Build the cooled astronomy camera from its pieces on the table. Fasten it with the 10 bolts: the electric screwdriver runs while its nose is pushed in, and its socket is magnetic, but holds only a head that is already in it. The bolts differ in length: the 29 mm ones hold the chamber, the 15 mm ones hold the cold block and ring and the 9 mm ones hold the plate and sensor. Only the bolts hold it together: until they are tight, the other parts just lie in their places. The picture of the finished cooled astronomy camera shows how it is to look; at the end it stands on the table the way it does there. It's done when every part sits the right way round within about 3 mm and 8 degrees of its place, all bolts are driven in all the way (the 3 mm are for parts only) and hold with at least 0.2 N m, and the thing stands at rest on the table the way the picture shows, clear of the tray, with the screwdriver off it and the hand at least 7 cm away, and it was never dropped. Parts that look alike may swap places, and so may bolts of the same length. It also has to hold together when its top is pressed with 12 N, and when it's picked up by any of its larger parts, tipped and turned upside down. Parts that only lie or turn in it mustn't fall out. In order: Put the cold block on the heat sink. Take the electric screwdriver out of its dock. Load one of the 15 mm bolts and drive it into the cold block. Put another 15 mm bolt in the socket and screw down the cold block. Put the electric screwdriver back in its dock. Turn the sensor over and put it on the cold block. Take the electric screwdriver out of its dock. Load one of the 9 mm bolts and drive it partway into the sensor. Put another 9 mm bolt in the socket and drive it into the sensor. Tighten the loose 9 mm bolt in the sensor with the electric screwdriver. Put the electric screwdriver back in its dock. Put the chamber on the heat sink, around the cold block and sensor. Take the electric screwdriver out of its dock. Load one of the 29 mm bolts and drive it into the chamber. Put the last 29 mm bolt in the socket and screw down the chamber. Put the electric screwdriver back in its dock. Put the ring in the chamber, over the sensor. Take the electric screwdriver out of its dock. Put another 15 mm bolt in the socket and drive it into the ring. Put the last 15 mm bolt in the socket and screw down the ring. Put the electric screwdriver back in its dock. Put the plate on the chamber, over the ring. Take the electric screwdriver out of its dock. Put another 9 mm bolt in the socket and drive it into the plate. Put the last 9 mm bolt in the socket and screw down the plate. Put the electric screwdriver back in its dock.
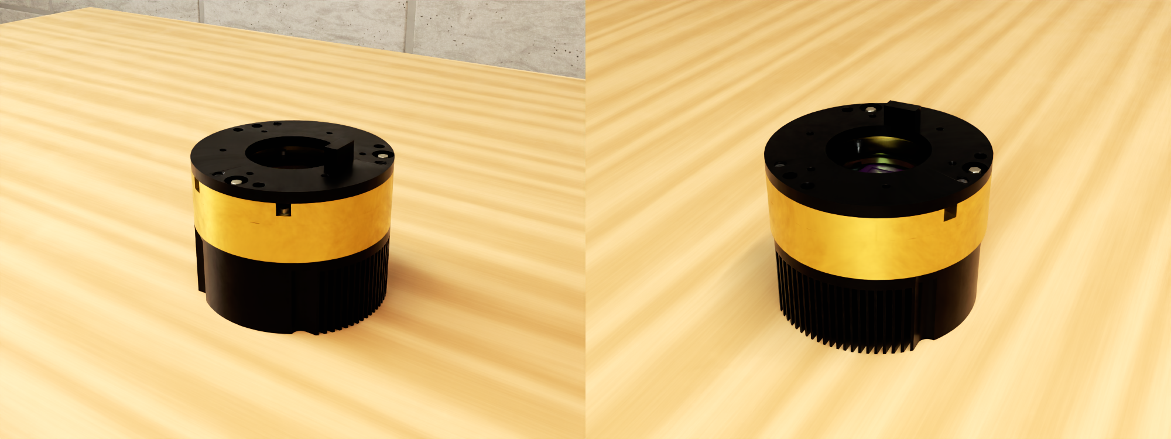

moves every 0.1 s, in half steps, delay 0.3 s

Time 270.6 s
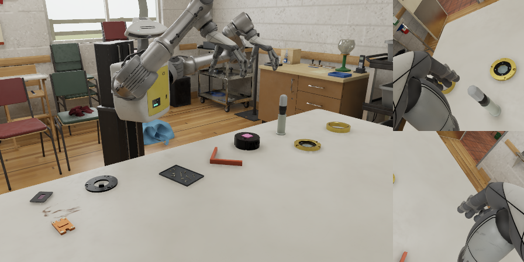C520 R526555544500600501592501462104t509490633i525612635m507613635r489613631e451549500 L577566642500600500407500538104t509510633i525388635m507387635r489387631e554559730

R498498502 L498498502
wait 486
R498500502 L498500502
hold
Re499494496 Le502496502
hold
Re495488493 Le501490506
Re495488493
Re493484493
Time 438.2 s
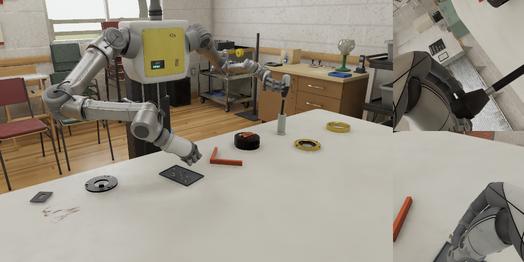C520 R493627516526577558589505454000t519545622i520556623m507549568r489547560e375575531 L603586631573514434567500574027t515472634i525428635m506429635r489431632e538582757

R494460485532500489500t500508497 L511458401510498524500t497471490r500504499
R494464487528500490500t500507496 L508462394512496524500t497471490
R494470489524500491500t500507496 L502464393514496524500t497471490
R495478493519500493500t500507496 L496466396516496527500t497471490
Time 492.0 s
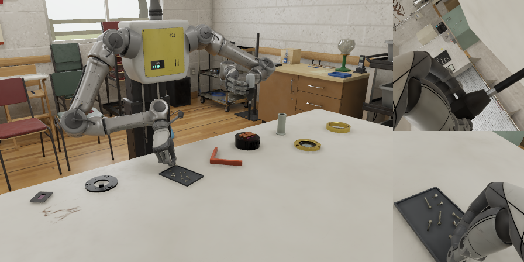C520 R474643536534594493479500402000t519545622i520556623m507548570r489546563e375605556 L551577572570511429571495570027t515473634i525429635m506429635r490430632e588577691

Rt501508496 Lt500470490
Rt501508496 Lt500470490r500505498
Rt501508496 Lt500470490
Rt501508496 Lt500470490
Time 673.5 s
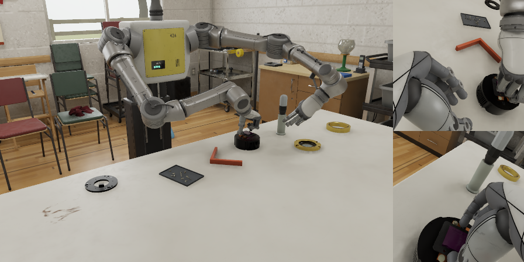C520 R554633596491597521578494562026t515522622i517580623m507547580r489543571e454595557 L597613583454568557556472578028t515471634i526427635m506427635r489457571e593541640

R498464502
R498466502
R496472501
R496482501
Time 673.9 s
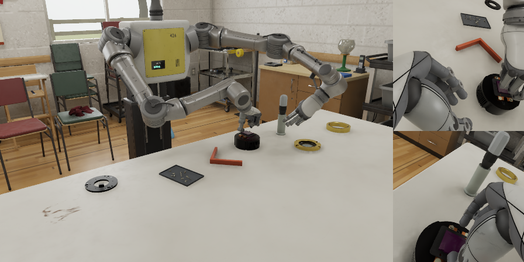C520 R554627596491597521578494562026t515521622i517580623m507547580r489543571e455594555 L597613583454568557556472578028t515471634i526427635m506427635r489457571e593541640

hold
hold
hold
hold
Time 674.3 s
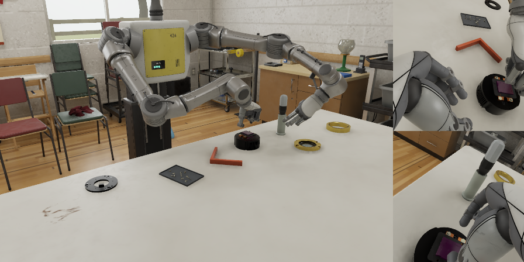C520 R554624596491597520578494562026t515521622i517580623m507547580r489543571e455592554 L597613583454568557556472578028t515471634i526427635m506427635r489457571e593541640

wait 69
Lt499504501i500494502m500498501r500500501
Lt497516502i500484503m501488502r500502514
Lt495529501i500470501m500476502r499489542
Lt495533498i499470499m500471501r498458557
Lt496524497m500472498r499431544
Li499488497r501440518
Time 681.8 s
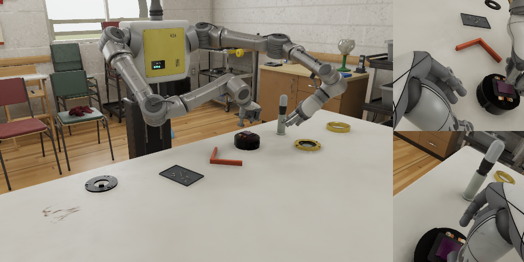C520 R554624596491597521578494562026t515521622i517580623m507547580r489543571e455592554 L597613583454568557556472578046t513480636i526416638m507420637r489459579e593541640

Lm500491498r501473501
Li500497499r501490498
hold
hold
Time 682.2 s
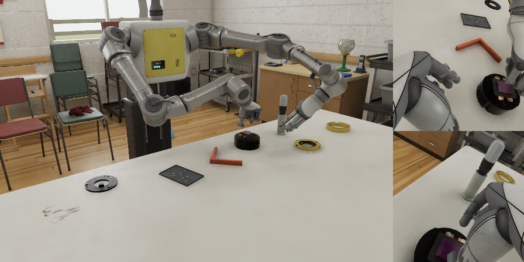C520 R554624596491597521578494562026t515521622i517580623m507547580r489543571e455592554 L597613583454568557556472578104t509509633i525388635m507388636r489391632e593541640

Lr500498500
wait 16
R494498497500504500500t500503500i500497500 L493496507496500497500t500497501i500504501m500503500r500504500
R487496490498512500500t500504499i500496499m500500499 L487496518493500491500t500494501m500501500
R475492480496524499500t500510498i501491498m500500497r500500497 L478496537487502482500t500486503i500508502m500503500r500506500
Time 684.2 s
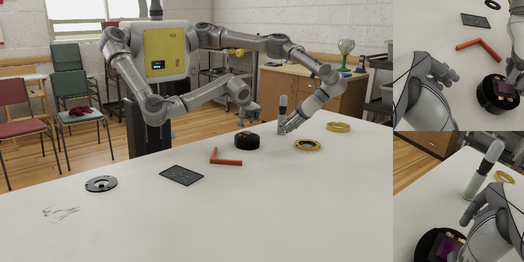C520 R554624596491597521578494562026t515521622i517580623m507547580r489543571e455592554 L597613583454568557556472578104t509510633i525388635m507387635r489386631e593541640

R458492469494538501500t501516496i502485495m500500496e446512471 L463494557478504474500t500476503i499513503m500506501r500504500
R445492461491550503500t501515497i502486496r500500497e433512465 L454494576471506465500t500478502i499512502r500504500
R438492456491558503500t501513498i502488497m500500497r500500497 L448494589464508458500t500475499i499514501m500508500
R434492453491562503500t499494503i499506504m500500504r500500503 L447496593461508453500t498489499i500506500m500504500r500502500e499428654
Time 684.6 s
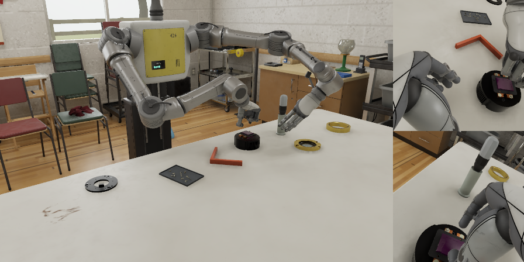C520 R552623594493598520584495554019t516526621i517575622m507547579r489543571e451594553 L596614586460574554555472579097t510503635i525392636m507389635r489391631e596537650

R431496449489564504500t498490503m500500502 L453496596457508451500t498488497i500508499m500506499r500503500
R433500451489562504500t498491503i498508504 L458496587459508453500t498512498i501501498m500513500r500515500
R442502457489556504500m500500502 L464496573462510458500t498516498i501498498m500508500r500511500
R449504462491552505500m500500502 L470498562465508462500t498512499i501499498m500509500r500511500
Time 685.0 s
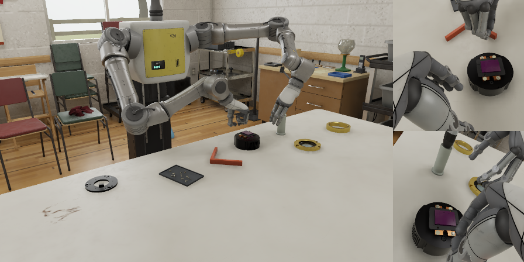C520 R538621583499599515599499511002t518537621i519565621m507547578r489543569e432603550 L586614605492594532551476583057t514476636i524408638m507398636r489395631e599519690

R457504465491546505500t500501500 L478500553469508467500t499507499i500498499m500500499r500501500e468506592
R462504470491540505500t501504499i501496499m500500499r500500499 L485502546472506469500t499504500i500497500m500498500r500498500
R464502472493538505500t501508498i502492497m500500497r500500497 L491504543476506470500m500497500
R464504472493538505500t501511497i502489496m500500496 L492504539476506470500t500499500i500501500m500501500r500501500
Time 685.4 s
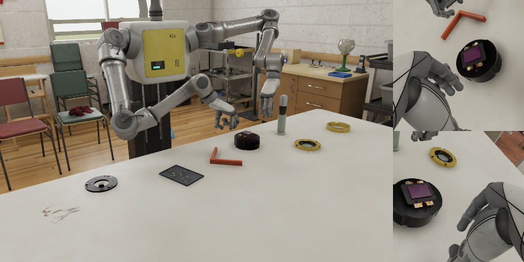C520 R526622574502600509595501470011t516531622i518571624m507547580r489544571e423609555 L581614619524597505550483585063t512488634i525410635m507409636r489408631e592516714

R464506472493536503500t501512496i502488495m500500496r500500497 L494504538474506470500
R460508472494538501500t500509498i501492498m500500497r500500497 L498506538474506470500
R458508469496538499500t499495503i499506504m500500504r500500503 L498510538476506470500e481510533
R453510466496544497500i498507505e474518522 L502510541473506465500t500498500i500501500r500502500
